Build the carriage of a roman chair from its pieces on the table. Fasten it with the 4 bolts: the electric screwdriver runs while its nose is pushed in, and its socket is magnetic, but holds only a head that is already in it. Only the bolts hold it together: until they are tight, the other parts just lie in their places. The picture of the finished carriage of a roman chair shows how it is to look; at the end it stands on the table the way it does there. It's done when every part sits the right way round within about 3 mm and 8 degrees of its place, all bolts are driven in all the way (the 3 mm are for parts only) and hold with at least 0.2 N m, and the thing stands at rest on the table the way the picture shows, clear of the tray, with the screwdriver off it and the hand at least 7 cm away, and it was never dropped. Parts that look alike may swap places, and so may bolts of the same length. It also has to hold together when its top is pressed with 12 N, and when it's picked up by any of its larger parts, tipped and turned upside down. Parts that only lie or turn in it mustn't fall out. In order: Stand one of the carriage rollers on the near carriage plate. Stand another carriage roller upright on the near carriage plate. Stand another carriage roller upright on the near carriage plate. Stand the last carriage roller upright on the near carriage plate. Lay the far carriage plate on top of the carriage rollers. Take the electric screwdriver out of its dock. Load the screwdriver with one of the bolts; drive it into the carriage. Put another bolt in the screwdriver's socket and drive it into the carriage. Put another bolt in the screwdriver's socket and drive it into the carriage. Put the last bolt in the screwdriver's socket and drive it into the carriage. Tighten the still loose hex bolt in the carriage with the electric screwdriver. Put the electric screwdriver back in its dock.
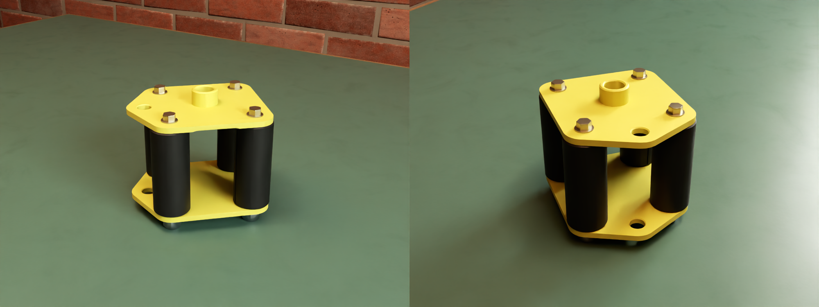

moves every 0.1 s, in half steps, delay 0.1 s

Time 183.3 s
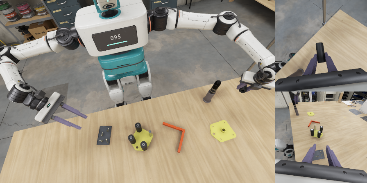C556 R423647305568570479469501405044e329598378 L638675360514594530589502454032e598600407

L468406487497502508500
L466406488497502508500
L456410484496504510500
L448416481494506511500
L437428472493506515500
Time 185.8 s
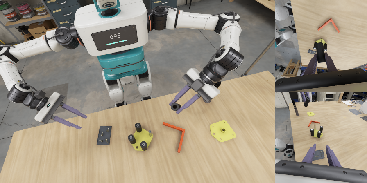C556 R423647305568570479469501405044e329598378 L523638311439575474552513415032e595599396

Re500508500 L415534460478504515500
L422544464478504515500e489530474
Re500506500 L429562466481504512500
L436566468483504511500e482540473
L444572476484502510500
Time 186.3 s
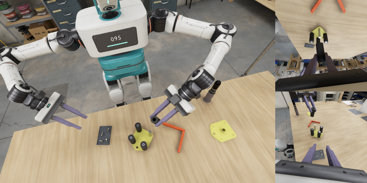C556 R423646305568570479469501405044e329600378 L503649303430563466547504412032e592605390

L455568482489500508500
L469550485491500505500
L483530491
L494512497
hold
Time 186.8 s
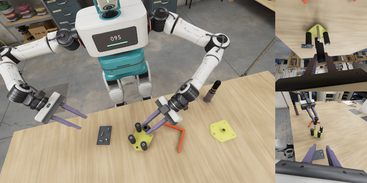C556 R423647305568570479469501405044e329599378 L494663299427556462546500411032e588616385

hold
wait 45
L500502500
L500506500
L500510500
L500510500
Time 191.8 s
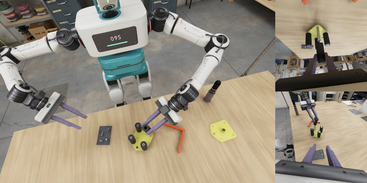C556 R423647305568570479469501405044e329599378 L494664299427556462546500411032e588616385

L500508500
L500506500
L500506500
L500508500
L500508500499502501500
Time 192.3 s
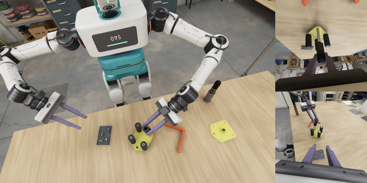C556 R423647305568570479469501405044e329599378 L494666299427556462546500411032e587617385

L501506501
L503504503500500500500
L504504504
L506506506
L505506509
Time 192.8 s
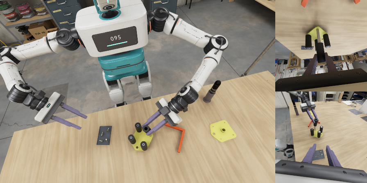C556 R422647305568570479469501405044e329599378 L495667299426555461546499411032e588618386

hold
hold
L503508503
L506508500
L504504499501500501500
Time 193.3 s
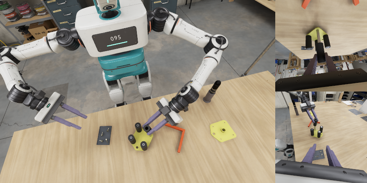C556 R423647305568570479469501405044e329599378 L495668300426555462546500411032e588619386

hold
L504500502497500506500
L506502506493500513500
L506504506493500515500
L503506506494500511500
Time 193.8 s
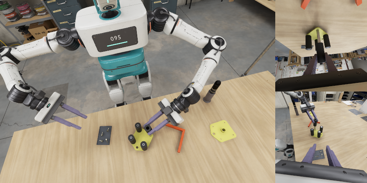C556 R423647305568570479469501405044e329599378 L497668300422547459546500411032e588623391

L501506504496500510500
L503506503496500510500
L503506503496500510500
L503506503497500508500
hold
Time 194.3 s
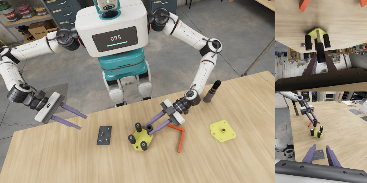C556 R423647305568570479469501405044e329599378 L498670301418538457546499411032e587629395

L500500500500500503500
hold
hold
L500504500
L500522500
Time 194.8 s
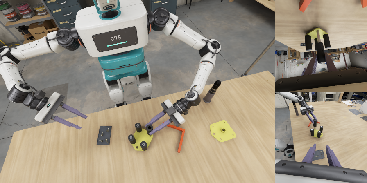C556 R423647305568570479469501405044e329599378 L498670301418537457546500411032e587630395

L500540500
L500550500
L499552501
L499540501
L499526501
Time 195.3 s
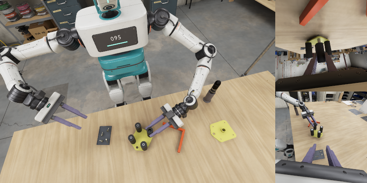C556 R423647305568570479469501405044e329599378 L498682301418537457546500411032e583637395

L499518501
L499514501500502500514
L499506501500502500512
hold
hold
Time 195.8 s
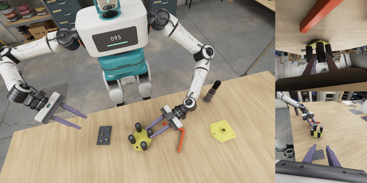C556 R423647305568570479469501405044e329599378 L497685301417537458545500411044e582639395

hold
hold
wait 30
L498500504
L496500510
L496500510
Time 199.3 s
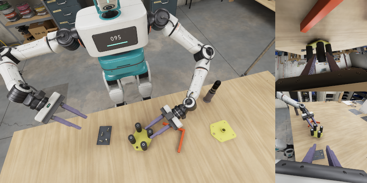C556 R423647305568570479469501405044e329599378 L497685302417537458545500411044e583638396

L497500506
L500500500
L504500493
L506500486500500500500
L507500485
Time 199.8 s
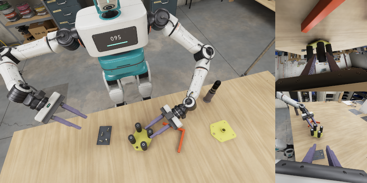C556 R423647305568570479469501405044e329599378 L498685301417537458546500411044e582639395

L506500489
hold
L497498503
L496498510
L494502511
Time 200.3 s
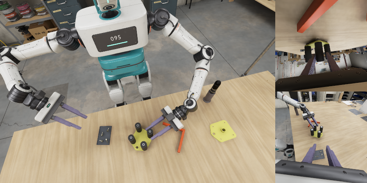C556 R423647305568570479469501405044e329599378 L498685300418537458546500411044e582639394

hold
L500500500
hold
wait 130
L500496500
L501478499
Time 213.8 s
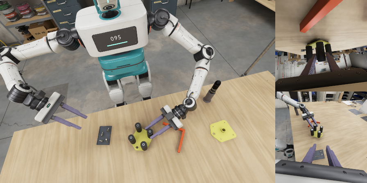C556 R423647305568570479469501405044e329599378 L498685301417537458546500411044e582638395

L503456500
L510440502500500497500e526454498
L520440503500502492500
L551468504499506479500
L582500507499510467500
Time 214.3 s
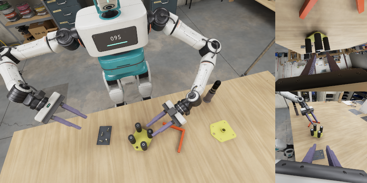C556 R423647305568570479469501405044e329599378 L501672301419541458545497411044e587630395

L598516503498512463500
L599522502499512462500
L600524503501514460500
L603522504502514462500
L606522504502516462500
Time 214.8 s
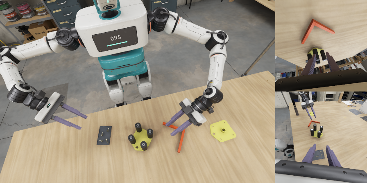C556 R423647305568570479469501405044e329599378 L531677302436569467529482406044e592618396

L606522506502518462500
L603522506504518463500
L600522503505516465500
L595520503505516468500
L589518503506518469500e495482477
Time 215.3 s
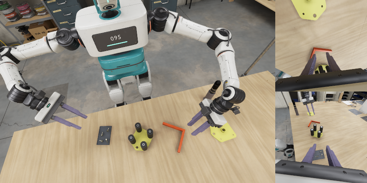C556 R423647305568570479469501405044e329599378 L559683303458588478506479402044e592613392

Re500498500 L585516505506516472500
L585514505506516472500
L595518506509518469500
L605520508511520468500
L603516506511522468500
